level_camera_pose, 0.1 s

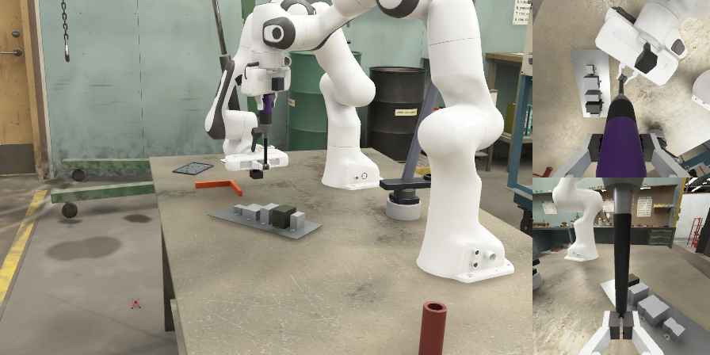R 1 460 1739, 40 0 -92, -92 0 -40, 3. L 4 269 1731, 1 100 -1, 58 0 82, 37. Camera 1346, 0 27 96, 100 -1 0
R500615685540500408408500460003 L501567683501600499558500582037

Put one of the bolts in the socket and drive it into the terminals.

R500615685540500408408500460006 L501567683501600499558500582000
